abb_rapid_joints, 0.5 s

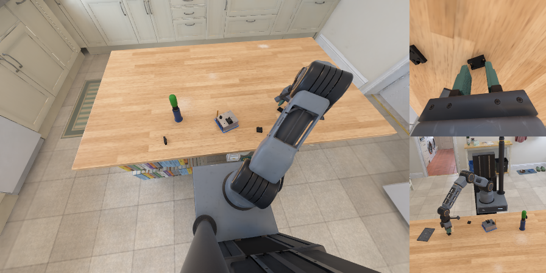R joints 40 46 80 0 54 21, 474 -352 46, 0 0 -100, 88 47 0, 30. Torso joints 405. Base. Camera 4 159 654, 47 -5 -88, -11 -99 0
MoveAbsJ [40.3,45.6,80.4,-0.1,54.1,21.2], vmax, fine, tool0;
g_MoveTo 30.4;
Set_torso [405.0];
Set_base [0.0,0.0,0.0];

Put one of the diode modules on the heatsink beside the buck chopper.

MoveAbsJ [40.3,47.0,82.1,-0.1,50.9,10.7], vmax, fine, tool0;
g_MoveTo 29.9;
